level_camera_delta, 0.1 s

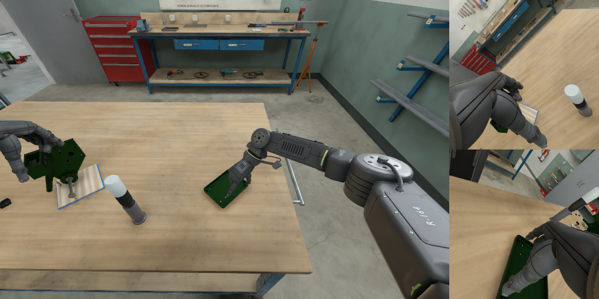R 53 548 368, -3 100 -2, -83 -3 -56, 58, tips 12 -9 104, 13 87 104, 5 37 62, -8 34 55, -18 32 50. L -381 269 253, 0 100 0, -1 0 -100, 74, tips 13 10 103, 15 -89 104, 4 -64 100, -10 -68 102, -23 -77 91. Base. Camera 607, 0 69 72, 100 0 0

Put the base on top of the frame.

R500500500500500500499t500500500i501500501m501500501l500500500 L500500500500500500486i497500500m501527463r502534454l505545465 B500500500
